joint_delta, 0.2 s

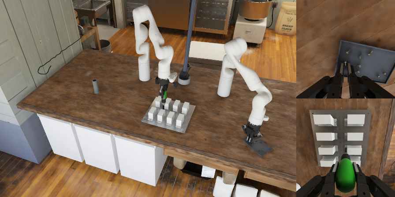R joints 25 34 -20 85 12 65 42, 457 -29 193, -1 -1 -100, 100 -2 -1, 34. L joints -3 50 38 98 -40 47 -93, 502 546 28, 0 0 -100, 47 88 0, 8. Camera 1689 368 1190, -72 -30 -62, -36 93 -3

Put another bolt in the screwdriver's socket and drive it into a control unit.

R500501501511502485498490 L497504499495500505500495
